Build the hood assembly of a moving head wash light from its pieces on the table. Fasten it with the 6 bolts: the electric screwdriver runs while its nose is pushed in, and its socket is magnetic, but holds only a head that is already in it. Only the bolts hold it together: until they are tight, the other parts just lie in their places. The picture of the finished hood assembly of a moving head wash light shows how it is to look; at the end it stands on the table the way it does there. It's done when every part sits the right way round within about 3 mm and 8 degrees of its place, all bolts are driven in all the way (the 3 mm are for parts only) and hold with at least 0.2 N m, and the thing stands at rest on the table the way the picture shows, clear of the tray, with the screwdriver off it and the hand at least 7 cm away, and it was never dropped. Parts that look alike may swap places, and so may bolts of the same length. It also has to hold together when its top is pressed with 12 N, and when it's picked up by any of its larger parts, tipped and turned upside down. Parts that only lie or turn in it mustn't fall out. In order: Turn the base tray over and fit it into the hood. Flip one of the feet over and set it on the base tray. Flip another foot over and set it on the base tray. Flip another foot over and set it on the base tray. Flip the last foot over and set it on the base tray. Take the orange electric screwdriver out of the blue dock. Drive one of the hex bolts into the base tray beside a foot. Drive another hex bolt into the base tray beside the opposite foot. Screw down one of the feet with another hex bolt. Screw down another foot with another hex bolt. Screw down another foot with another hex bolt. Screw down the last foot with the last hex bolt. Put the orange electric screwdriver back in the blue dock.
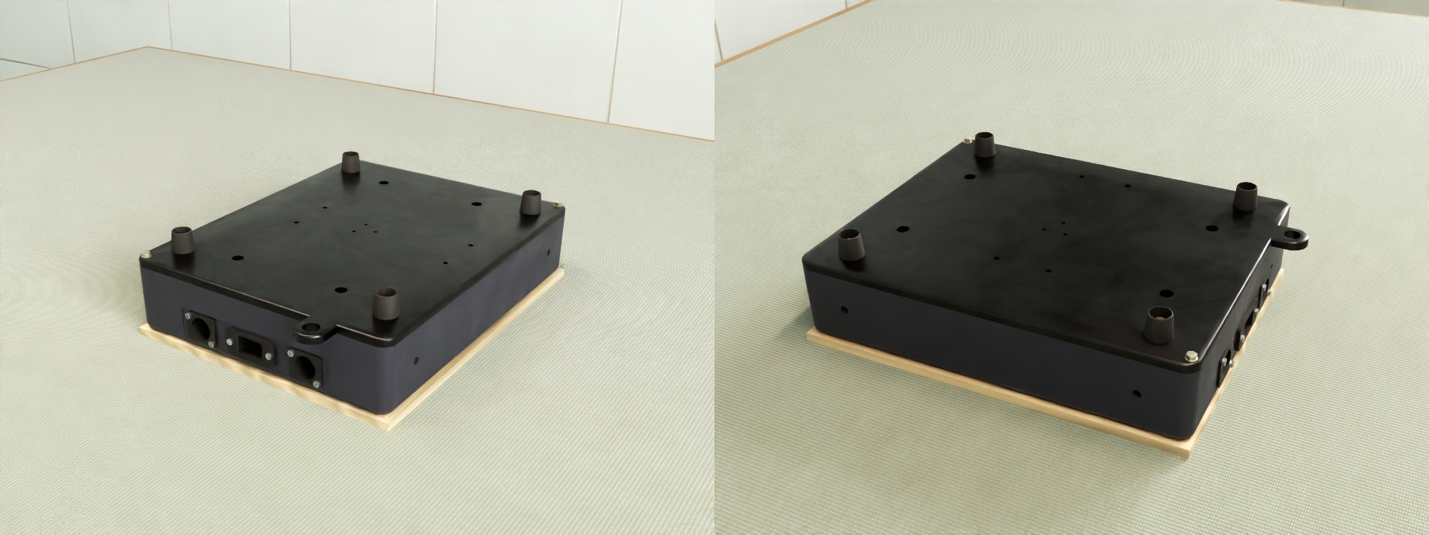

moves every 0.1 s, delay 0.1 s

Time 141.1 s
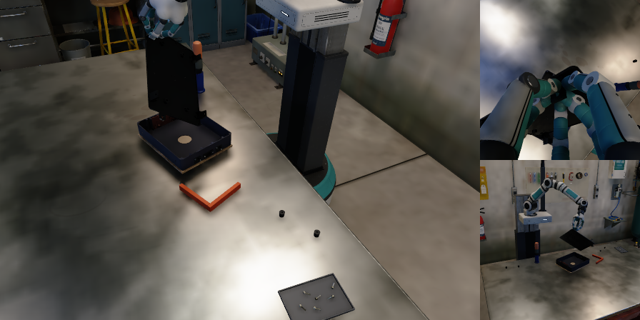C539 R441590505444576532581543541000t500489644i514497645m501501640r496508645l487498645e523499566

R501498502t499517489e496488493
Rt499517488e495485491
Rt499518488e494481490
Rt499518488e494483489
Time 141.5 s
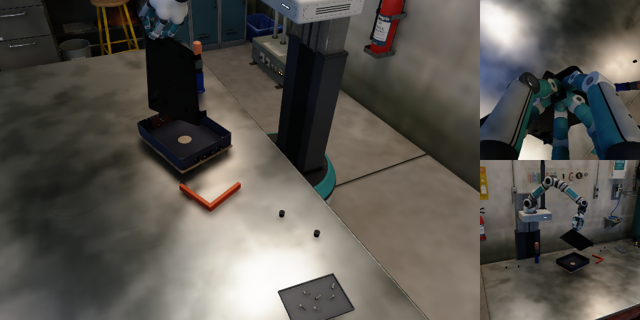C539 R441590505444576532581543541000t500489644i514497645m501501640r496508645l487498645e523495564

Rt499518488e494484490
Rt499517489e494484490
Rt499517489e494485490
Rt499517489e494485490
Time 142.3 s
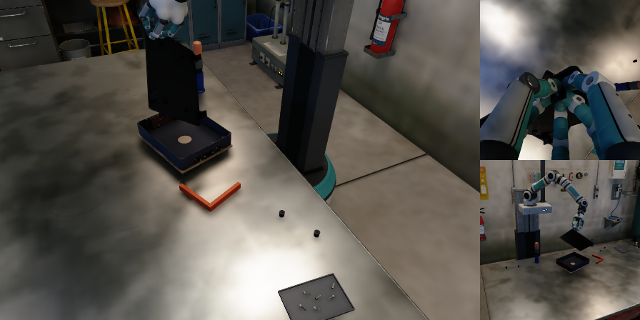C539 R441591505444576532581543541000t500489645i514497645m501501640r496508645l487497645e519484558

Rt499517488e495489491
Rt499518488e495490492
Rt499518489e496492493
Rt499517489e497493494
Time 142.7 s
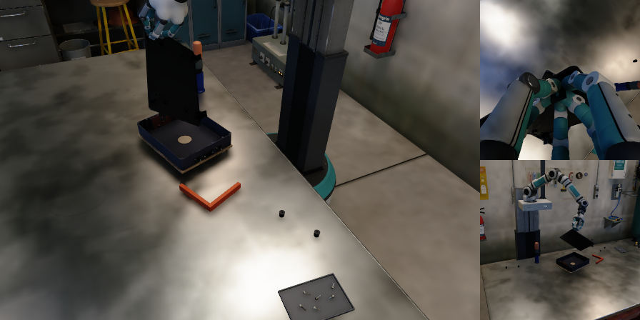C539 R441591505444576532581543541000t500489645i514497645m501501640r496508645l487497645e517479555

Rt499517488e497494494
Rt499518488e497495495
R502496502t499518488e497495494
R501495501t499518488
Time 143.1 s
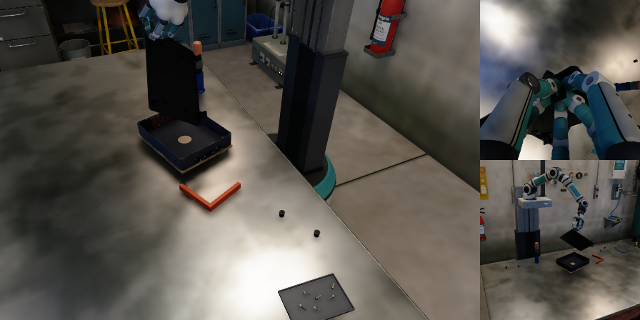C539 R441591506444576532581543541000t500489645i514497645m501501640r496508645l487497645e516477553

Rt499518488e498498496
R501497502t499518488e498498496
Rt499518488
Rt499518488
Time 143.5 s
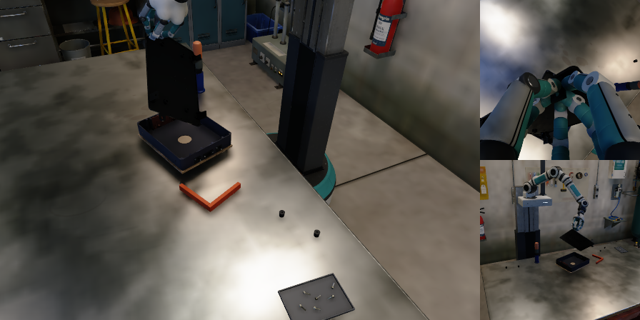C539 R441591505444576532581543541000t500489645i514497645m501501640r496508645l487497645e515475552

Rt499518488
Rt499518488
Rt499518488
Rt499518488
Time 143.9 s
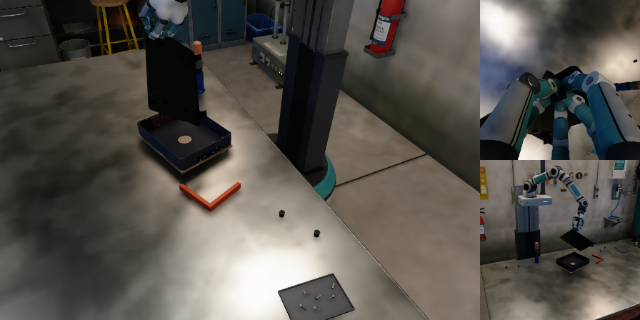C539 R441591505444576531581543541000t500489645i514497645m501501640r496508644l487497645e515474552

Rt499518488
Rt499518488
Rt499518488
Rt499518488
Rt499518488
Rt499518488
R502497502t499518488
R502497503499501499500t499518488
R504497504499503499500t499518488
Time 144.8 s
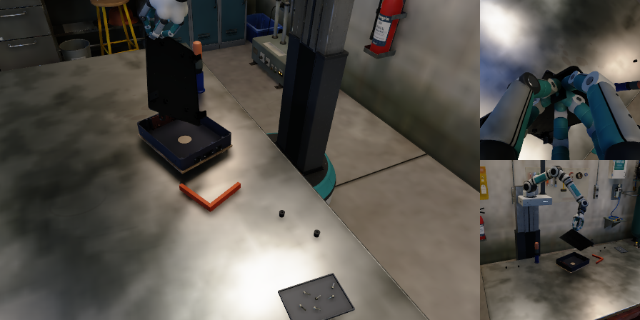C539 R441591506444577532581543540000t500489645i514497645m501501640r496508644l487497645e515474552

R505497506499504499500t499518488
R507498509500506499500t499518488
R509498511500508499500t499518488l529501478
R510499513499509499500t499518488
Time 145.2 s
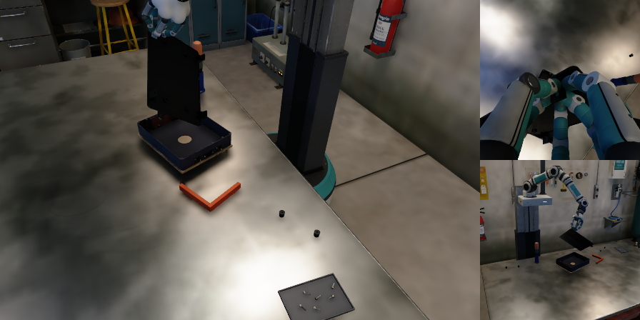C539 R443591508446576536584543534000t500489645i514497645m501501640r496508645l487497645e515474552

R512498515499511499500t499518488
R514498518499513499500t499518488i471502480
R516498519500515499500t499518488
R517499522500517499500t499518488
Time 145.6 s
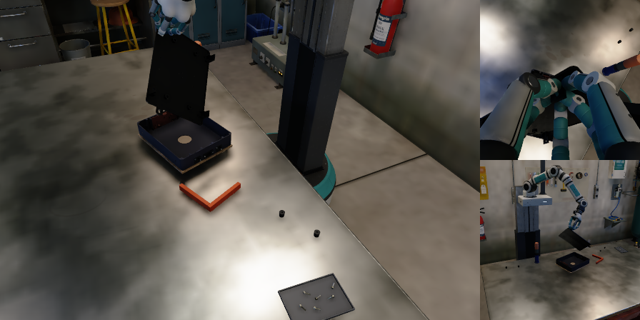C539 R448591515453577544588543520000t500489645i514497645m501501640r496508644l487497645e516473552

R517499523500518499500t499518488
R517498522499518499500t499518488
R518497521499518499500t499518488
R518497522499518499500t499518488
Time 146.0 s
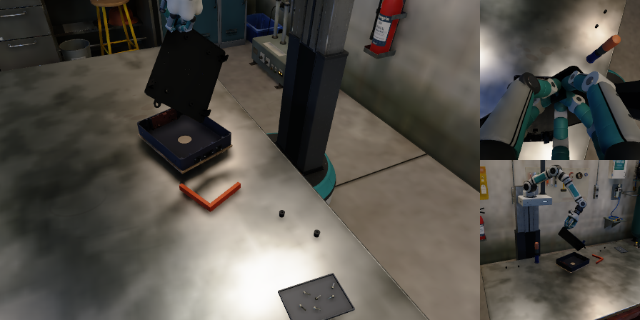C539 R456592524466577554590543496000t500489645i514497645m501501640r496508644l487497645e515473553

R517498522500518499500t499518487
R516498520500518499500t499518488
R515499518499518500500t499518488m489485484
R515499518499518500500t499518488
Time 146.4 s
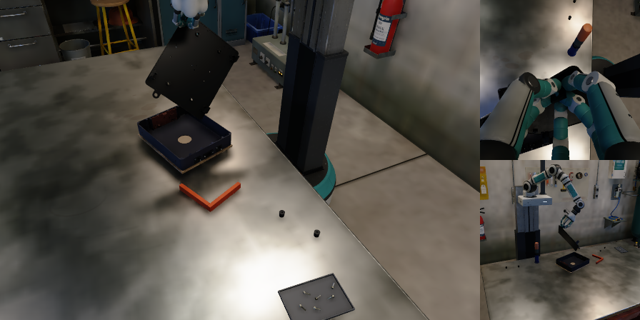C539 R464592533484576562585543470000t500489645i514497645m501501640r496508644l487497645e513471555

R515498519499518499500t499518487
R515498517499518499500t499518487
R514498516499518500500t499518487
R513498515499518500500t499520486
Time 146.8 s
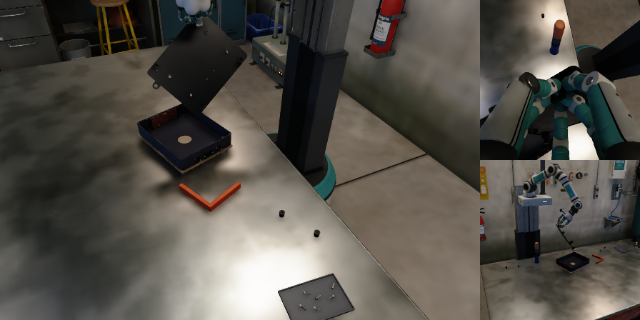C539 R470592541501576564574543448000t500489645i514497645m501501640r496508644l487497645e511470558

R512498514499518500500t499520486
R511498513499518500500t499519487
R511498513499518500500t499519487
R510498511499518500500t499518488
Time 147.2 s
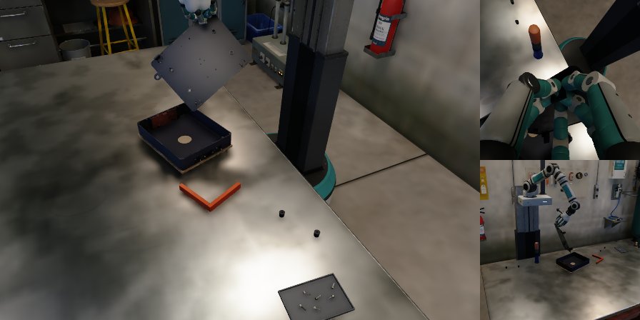C539 R476593546518576562558543431000t500489645i514497645m501501640r496508644l487497645e508469561

R508498509499518500500t499519487
R507498507499518500500t499519487
R506498506499518500500t499519487m490485484
R506498505499518500500t499519487l529502478
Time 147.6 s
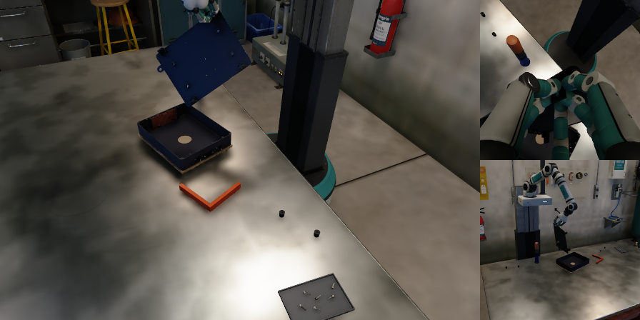C539 R479593548532576556540543419000t500489645i514497645m501501640r496508644l487497645e505468564

R505498504499518500500t499519487
R504498503499518500500t499519487
R502498502499518500500t499519487
R501498500499518501500t499519487
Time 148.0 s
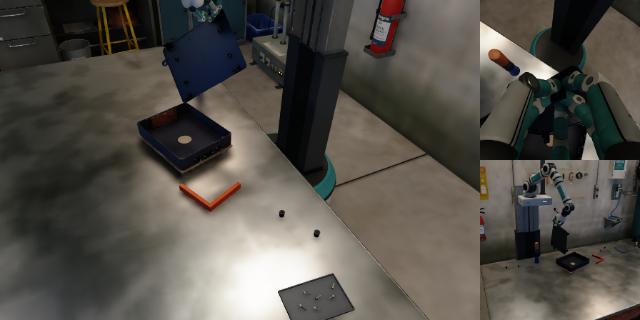C539 R481593549546576546518543411000t500489645i514497645m501501640r496508644l487497645e502468567

R499497498499518501500t499519487
R498496496499518501500t499519487
R497496495499518501500t499519487
R495497493499518501500t499519487
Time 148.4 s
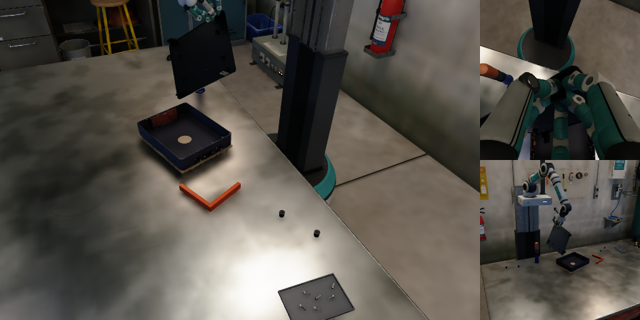C539 R481593547557576530491543410000t500489645i514497645m501501640r496508644l487497645e497468572

R493497492499518500500t499519487i471501479
R492497492500518500500t499519487
R491497491500518501500t499518488
R491497490500518501500t499518488
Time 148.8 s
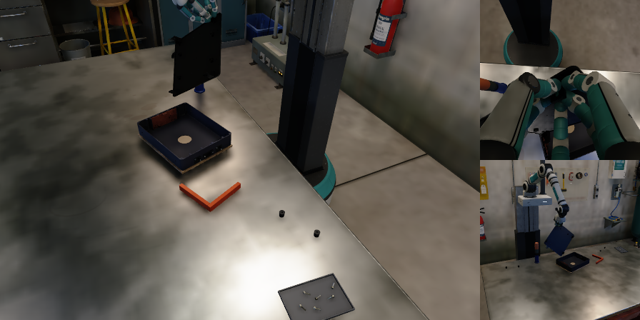C539 R478592542564576514467543416000t500489645i514497645m501501640r496508644l487497645e494470575

R490496489499518501500t499518487
R489496487499518501500t499519487
R488496487500518501500t499518488
R489496487500517501500t499519487
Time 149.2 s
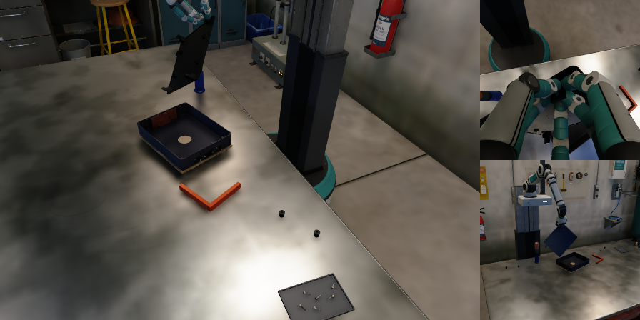C539 R474592536565576499449543426000t500489645i514497645m501501640r496508644l487497645e492471577

R488496488500518502500t499518488
R488496488500518502500t499518488
R488495488499518501500t499518488
R489496489499518501500t499519487
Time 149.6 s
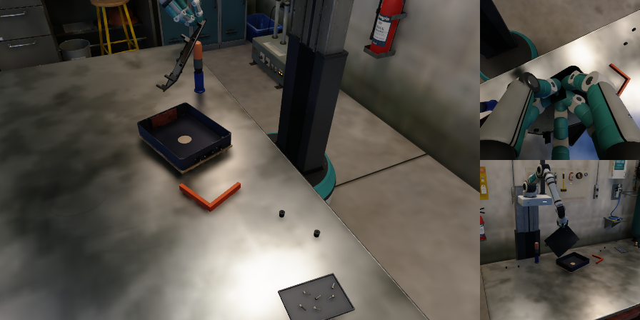C539 R469591530563576483431544442000t500489645i514496645m501501640r496508644l487497645e490471579

R489496490500518501500t499518488
R490496490501518501500t499518487
R491496490501518501500t499518488
R492496492500518501500t499519487
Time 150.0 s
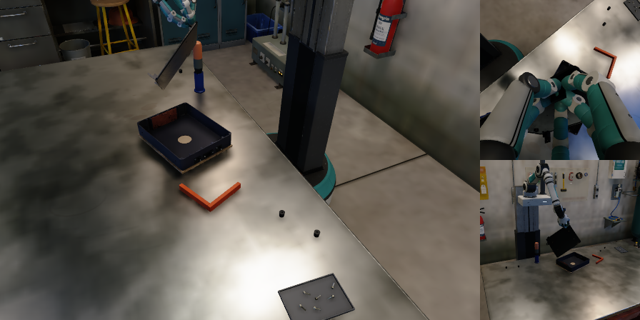C539 R464591523555576465417544465000t500489645i514496645m501501640r496508644l487497645e490469581

R493495493500518501500t499519488
R494496494500518501500t499518488
R495497495500518501500t499518488
R496498496501518501500t499518488
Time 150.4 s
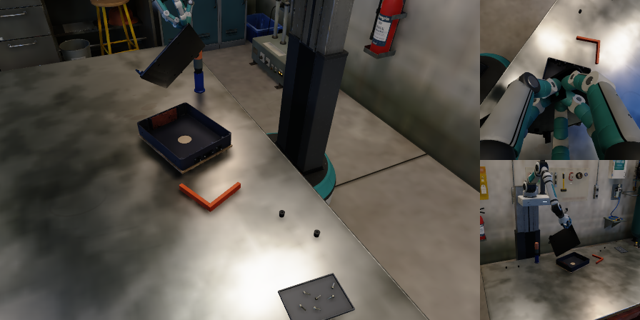C539 R461590520545576453411544485000t500489645i514496645m501501640r496508644l487497645e491467583

R497498497501518501500t499519488
R498497498501518501500t499519488
R499497499501518501500t499518488
R500497500501518501500t499518488
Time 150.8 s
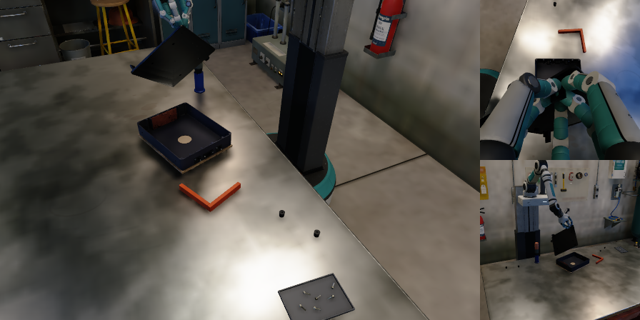C539 R459590517531576443411544509000t500489645i514496645m501501640r496508644l487497645e494462585

R500497500500518501500t499518488
R500496501500517500500t499518488
R501497501501517500500t499518488
R501497502501516501500t499518488
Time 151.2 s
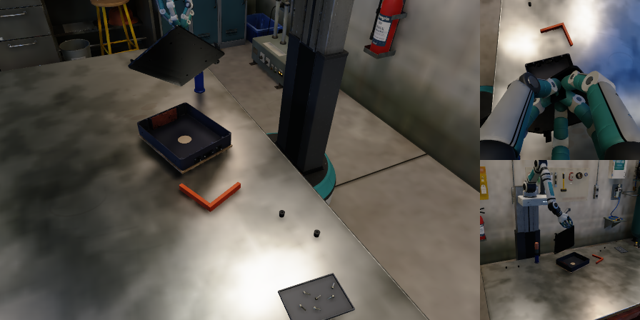C539 R458590516513576436417544535000t500489645i514496645m502501640r496508644l487497645e498457586

R502497502501515501500t499519487
R502497503501514500500t499518487
R501497503501512500500t499519487i471502480
R501498503501510500500t499519487m489486485
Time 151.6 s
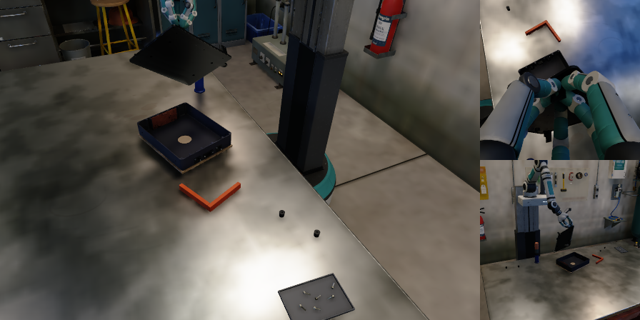C539 R458590517500576435426544551000t500489645i514496645m502501640r496508644l487497645e501454585

R502498502502508501500t499519487
R502498502502506501500t499519487
R502498502501504500500t499519487
R501498502501503500500t499519487
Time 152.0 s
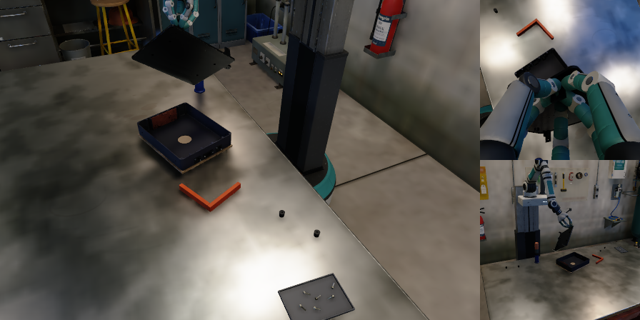C539 R458590517493577436431543558000t500489645i514496645m501501640r496508644l487497645e503452585

Rt499519487
Rt499519487
Rt499519487
Rt499519487
